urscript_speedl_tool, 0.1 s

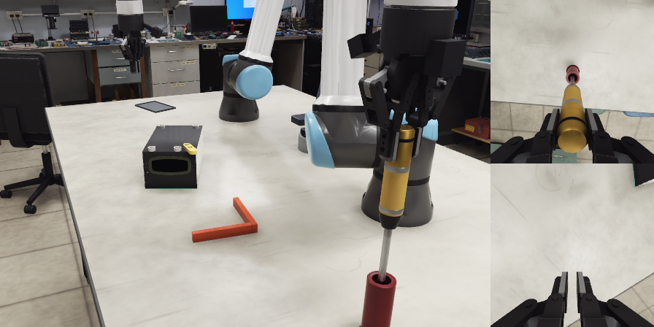R -338 240 1443, 1 100 1, -26 1 -97, 10. L 187 173 530, -1 100 0, 87 1 50, 30. Camera 471, 0 36 93, 100 -1 0

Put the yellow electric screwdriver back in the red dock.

speedl(in_tool([0.000, 0.000, 0.000, 0.00, 0.00, 0.00]), a=5) # right
rq_move(225) # right
speedl(in_tool([0.000, 0.004, 0.118, 0.00, 0.00, 0.00]), a=5) # left
rq_move(254) # left
